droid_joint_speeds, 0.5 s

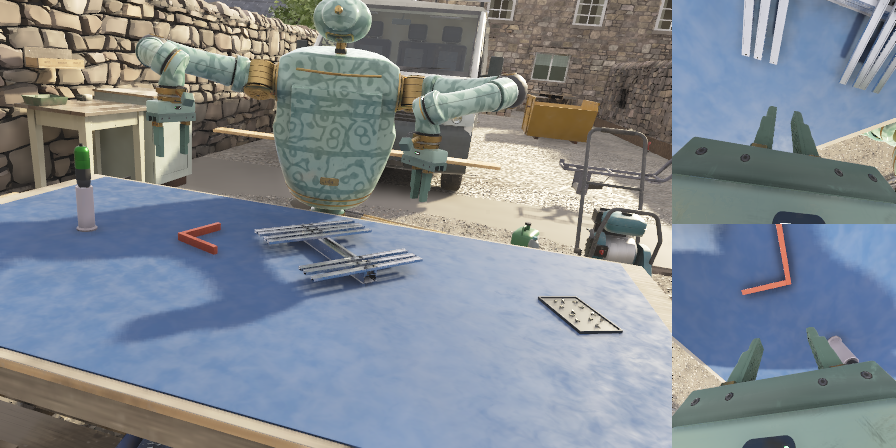R joints 132 70 -121 106 -112 102 -56, 464 -390 214, 0 1 -100, 85 -53 0, 62. L joints 113 48 -109 109 -113 94 -25, 479 230 162, 0 0 -100, -82 -57 0, 22. Torso joints 267. Base. Camera 1677 25 457, -95 1 -31, -2 100 9

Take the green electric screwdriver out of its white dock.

[0.10, 0.07, 0.02, -0.77, -0.17, 0.37, -0.22, 0.44, 0.03, 0.01, 0.01, 0.02, 0.01, 0.02, 0.00, 0.80, -0.010, 0.000, 0.000, 0.000]
